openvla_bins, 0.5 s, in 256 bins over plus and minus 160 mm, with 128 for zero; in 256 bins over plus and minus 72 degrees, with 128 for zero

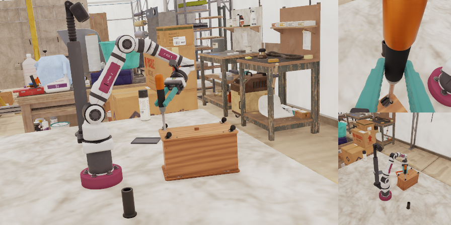R -29 -36 1461, -44 67 -60, -83 -4 56, 29. Camera 608, -8 -97 -22

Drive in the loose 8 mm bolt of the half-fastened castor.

127 125 130 128 128 128 1
